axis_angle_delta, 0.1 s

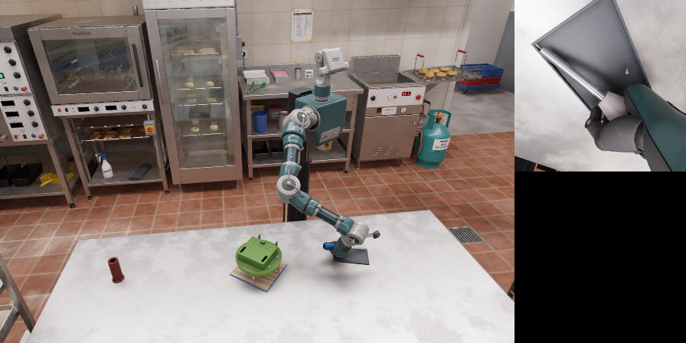R 405 -228 30, -88 33 -35, 26 -28 -92, 0, tips 35 63 103, 20 36 69, 5 35 69, -9 31 65, -22 30 63. Base. Camera 1152 -1187 1069, -70 51 -50, 60 80 -2

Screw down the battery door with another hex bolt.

position: -0.1 -0.2 0.3; rotation: -0.56 0.65 0.52 1.9; thumb: -0.1 0.2 -0.1; index: 0.1 1.0 -1.3; middle: 0.0 1.2 -1.0; ring: -0.1 1.3 -1.1; little: 0.1 1.0 -1.5
base: 0.0 0.0 0.0
